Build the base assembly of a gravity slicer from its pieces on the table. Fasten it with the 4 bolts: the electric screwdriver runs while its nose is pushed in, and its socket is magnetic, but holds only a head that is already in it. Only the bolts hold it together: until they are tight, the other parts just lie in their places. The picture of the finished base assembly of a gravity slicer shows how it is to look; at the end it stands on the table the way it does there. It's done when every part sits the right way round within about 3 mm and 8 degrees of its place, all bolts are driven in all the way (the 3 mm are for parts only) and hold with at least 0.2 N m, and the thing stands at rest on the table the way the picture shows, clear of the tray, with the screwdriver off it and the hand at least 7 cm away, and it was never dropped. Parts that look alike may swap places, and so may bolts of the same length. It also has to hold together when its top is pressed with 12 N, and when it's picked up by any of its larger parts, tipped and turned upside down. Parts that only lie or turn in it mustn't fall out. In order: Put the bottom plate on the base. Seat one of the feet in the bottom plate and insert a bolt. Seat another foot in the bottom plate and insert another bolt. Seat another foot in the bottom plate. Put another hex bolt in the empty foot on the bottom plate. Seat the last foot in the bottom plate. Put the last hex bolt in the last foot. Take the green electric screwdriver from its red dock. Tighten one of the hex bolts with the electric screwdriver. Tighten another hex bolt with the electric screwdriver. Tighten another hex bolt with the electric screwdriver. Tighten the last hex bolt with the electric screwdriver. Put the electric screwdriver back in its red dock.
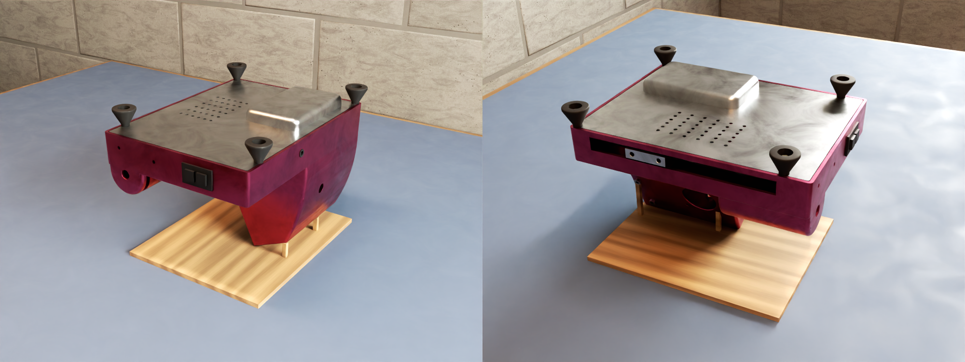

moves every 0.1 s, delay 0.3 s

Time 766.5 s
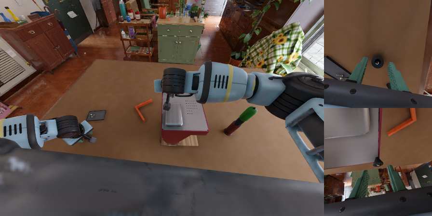C553 R503592351489572569401500484042e583548294 L393645308472594520440500420046e358555253

hold
L500501500
L500500500500500500497
hold
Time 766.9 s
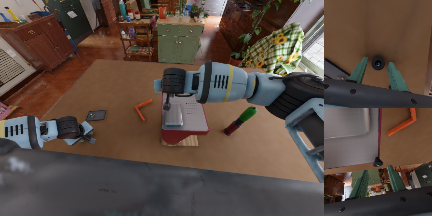C553 R503592351489572569401500484042e583548294 L392647309474594521437500422046e358555252

L500500500500500500497
L500500500500500500497
L500500500500500500497
L500500500500500500497
